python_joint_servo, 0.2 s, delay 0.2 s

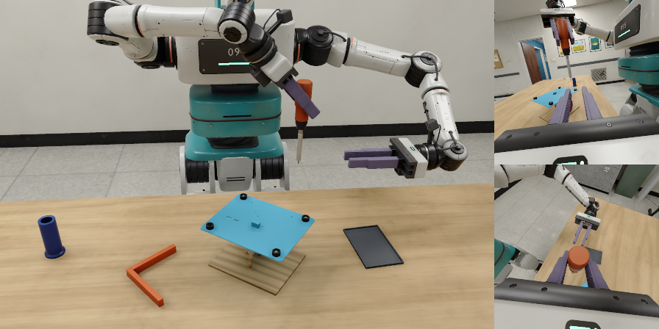R joints 117 12 -98 81 -38 62 137, 420 141 1106, -15 62 -77, 97 24 0, 37. L joints 55 75 -82 82 -1 83 -117, 401 263 958, 0 -100 2, -100 0 0, 27. Torso joints 320. Base. Camera 1355 -82 1503, -86 8 -50, 9 100 0
right.servo_j([2.040, 0.218, -1.706, 1.406, -0.662, 1.075, 2.392])
right.gripper.move(0.037)
left.servo_j([0.964, 1.314, -1.432, 1.434, -0.020, 1.456, -2.037])
left.gripper.move(0.027)
torso.move(0.320)
base.move(0.000, 0.000, 0.000)

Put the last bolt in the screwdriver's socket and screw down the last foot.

right.servo_j([2.011, 0.431, -1.758, 1.490, -0.698, 1.091, 2.343])
right.gripper.move(0.028)
left.servo_j([0.938, 1.368, -1.416, 1.329, -0.020, 1.622, -2.049])
left.gripper.move(0.060)
